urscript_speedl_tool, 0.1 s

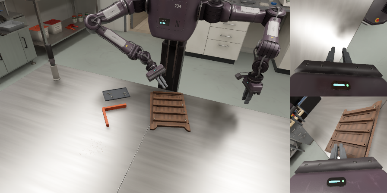R 143 660 979, 57 53 -62, -82 39 -42, 6. L 558 642 850, 0 100 -1, 3 1 100, 24. Base. Camera 1490, 3 60 80, 100 -4 0

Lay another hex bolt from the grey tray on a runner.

speedl(in_tool([0.014, -0.108, 0.066, 0.15, 0.37, -1.25]), a=5) # right
rq_move(255) # right
speedl(in_tool([0.000, 0.000, 0.000, 0.00, 0.00, 0.00]), a=5) # left
rq_move(199) # left
set_base([0.000, 0.000, 0.00])
